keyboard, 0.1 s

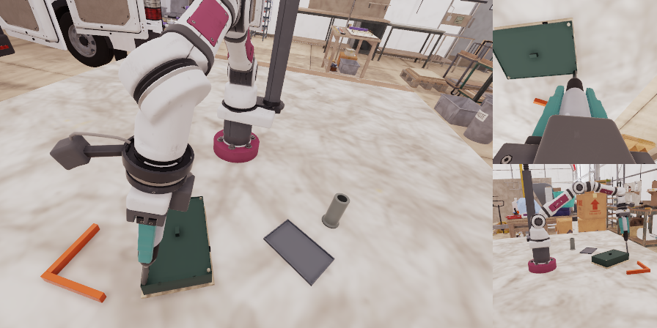R -111 310 192, -21 98 0, 3 1 -100, 34. Camera 1258, 6 62 78, 99 -10 0

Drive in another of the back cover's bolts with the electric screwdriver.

> d5 f1 j3 x34
